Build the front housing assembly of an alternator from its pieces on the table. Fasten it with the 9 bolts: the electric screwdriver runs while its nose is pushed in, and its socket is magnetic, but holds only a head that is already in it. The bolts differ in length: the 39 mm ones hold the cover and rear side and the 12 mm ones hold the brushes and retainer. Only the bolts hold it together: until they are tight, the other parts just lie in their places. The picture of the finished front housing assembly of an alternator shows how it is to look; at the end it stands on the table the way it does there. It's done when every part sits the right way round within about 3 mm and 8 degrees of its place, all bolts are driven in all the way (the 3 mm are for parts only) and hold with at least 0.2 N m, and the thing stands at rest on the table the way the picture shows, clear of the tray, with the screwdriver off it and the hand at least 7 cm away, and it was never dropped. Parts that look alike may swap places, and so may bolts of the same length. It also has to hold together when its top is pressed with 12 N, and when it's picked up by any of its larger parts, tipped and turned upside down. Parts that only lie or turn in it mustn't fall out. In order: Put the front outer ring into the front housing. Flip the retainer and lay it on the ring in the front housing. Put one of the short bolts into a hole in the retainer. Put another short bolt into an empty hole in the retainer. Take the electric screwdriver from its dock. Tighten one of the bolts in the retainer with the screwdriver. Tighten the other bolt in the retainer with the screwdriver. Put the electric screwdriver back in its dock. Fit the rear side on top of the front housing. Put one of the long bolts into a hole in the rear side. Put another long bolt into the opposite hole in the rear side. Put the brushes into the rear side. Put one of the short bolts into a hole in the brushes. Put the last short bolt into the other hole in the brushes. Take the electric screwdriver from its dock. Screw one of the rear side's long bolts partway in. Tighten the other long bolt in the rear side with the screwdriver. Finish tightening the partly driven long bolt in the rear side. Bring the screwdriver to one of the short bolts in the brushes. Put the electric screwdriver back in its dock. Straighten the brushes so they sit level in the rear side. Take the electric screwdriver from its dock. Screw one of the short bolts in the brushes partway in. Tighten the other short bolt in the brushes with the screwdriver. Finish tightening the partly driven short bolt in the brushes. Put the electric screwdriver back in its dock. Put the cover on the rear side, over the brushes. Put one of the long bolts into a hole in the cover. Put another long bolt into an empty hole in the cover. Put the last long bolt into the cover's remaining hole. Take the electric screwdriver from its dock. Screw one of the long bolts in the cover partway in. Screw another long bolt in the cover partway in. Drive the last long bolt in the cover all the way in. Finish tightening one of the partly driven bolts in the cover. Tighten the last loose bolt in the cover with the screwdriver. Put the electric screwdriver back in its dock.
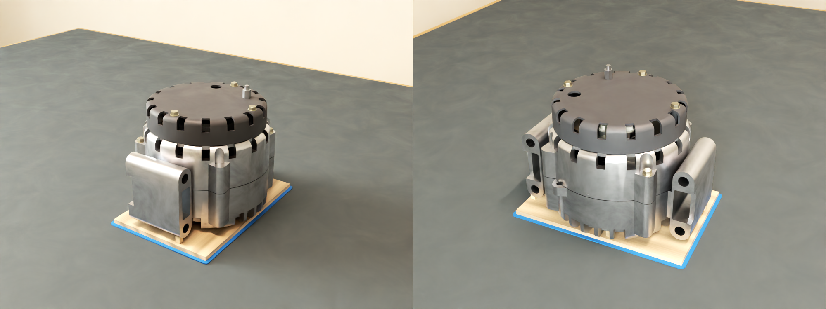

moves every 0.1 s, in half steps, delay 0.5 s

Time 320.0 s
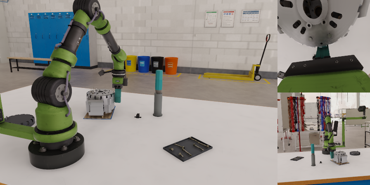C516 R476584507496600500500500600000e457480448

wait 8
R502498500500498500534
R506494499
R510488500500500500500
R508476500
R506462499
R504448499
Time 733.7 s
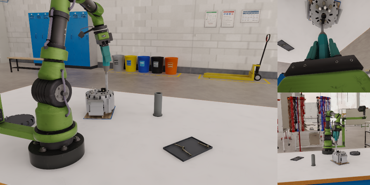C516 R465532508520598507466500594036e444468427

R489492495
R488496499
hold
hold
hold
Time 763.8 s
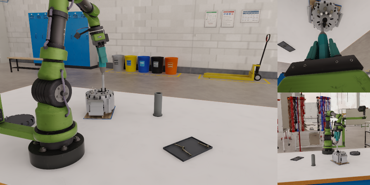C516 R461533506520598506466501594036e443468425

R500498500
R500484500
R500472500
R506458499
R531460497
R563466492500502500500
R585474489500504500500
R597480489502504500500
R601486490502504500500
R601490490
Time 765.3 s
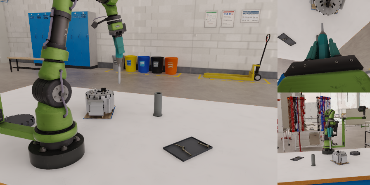C516 R484522503519598507468499595036e448468426

R590522492500502500500
R569528493
R544536498502502498500
R518544500e517506498
R506546499
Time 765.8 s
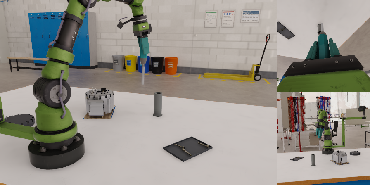C516 R512522500520598508471498596036e459473431

R500550500
R498556500
R498562500
R498566500
R498564500
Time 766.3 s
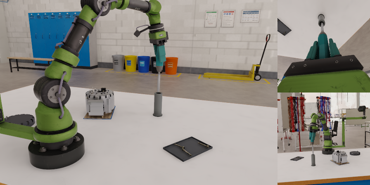C516 R529532499520598508473498596036e468477435

R498554502
R498536502
R500522500
R500514500
R500512500
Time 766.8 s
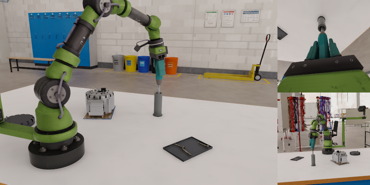C516 R529548499520598508473498596036e469478435

hold
R500500502500500500500
R500500502
hold
hold
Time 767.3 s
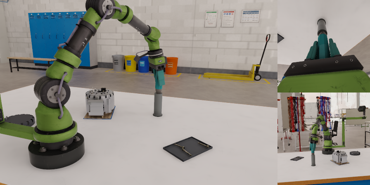C516 R529558499520598508473498596036e471480436

R500502502500500500518
hold
hold
hold
hold
hold
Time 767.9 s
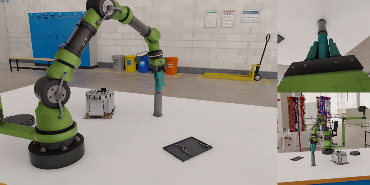C516 R528559499520598507473498596036e471480437

R500496498
R495476497
R490454498
R484436496
R477428491
R460434489
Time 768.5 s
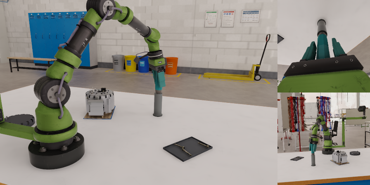C516 R528559499520598507473498596054e471480437

R443446487
R445464488
R459478491
R479490495
R492496498
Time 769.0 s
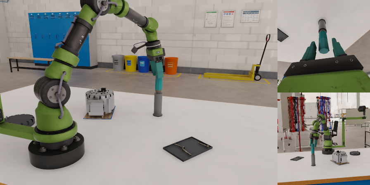C516 R525546498520598507473498596054e466476434

hold
hold
hold
hold
hold
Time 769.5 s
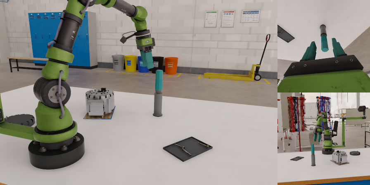C516 R513537495520598507473498596054e458471428

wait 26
R492502498500498500480
R471508493500490502500
R445514491500482502500
R421518488500476502500
R405522484499472504500
R398526481497468503500
R396530480497468503500
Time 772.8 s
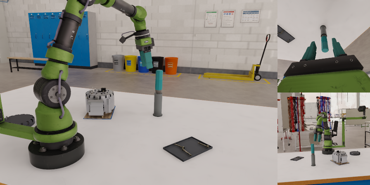C516 R512537495519598507472498596054e457471428

R396528480497468503500
R398526481497468503500
R402526482497468503500
R402528482497468503500
R400528481495468503500
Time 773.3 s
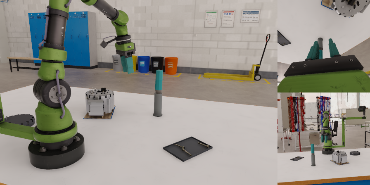C516 R488544491515598511448499585034e446467419

R400528481495466503500
R402530482495466503500
R402530482497468503500
R402530482497468503500
R402528482495468503500
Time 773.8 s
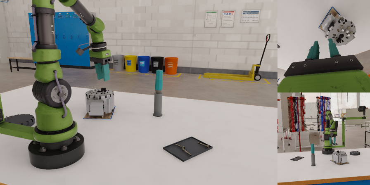C516 R460551486509599512425499566034e436465410

R398526479495468503500
R398526479496468501500
R399526477496468501500
R399526477496468501500
R399524477496468501500
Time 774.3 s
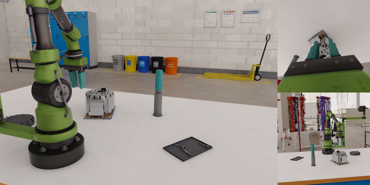C516 R433559481504599510408500540034e432466406

R400524479496468501500
R400526479496468501500e513512579
R400528479496468501500
R401526477498468502500
R401526475498468502500
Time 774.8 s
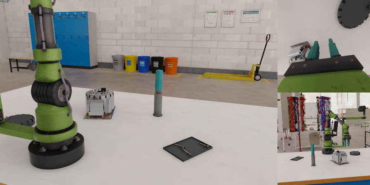C516 R405567474501600506401501510034e433466412

R404526480496470501500
R417524485496474499500
R437518488498480500500
R461512491500486500500
R482506496
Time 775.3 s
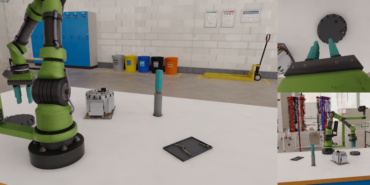C516 R378574468500600503402500479034e434470433

R494500499500498502500
hold
hold
hold
hold
